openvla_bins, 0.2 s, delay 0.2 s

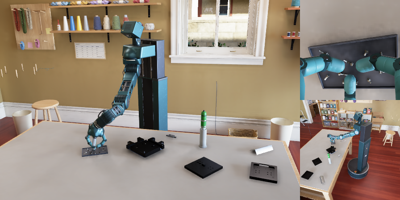R -328 283 1666, -16 92 36, 86 31 -40, 21, tips 0 -18 137, 16 10 137, -16 9 137. Base. Camera 1548, -3 -95 -30

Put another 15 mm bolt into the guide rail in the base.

127 132 129 128 123 126 22 128 127 127 128 128 127 128 128 127 128 128 128
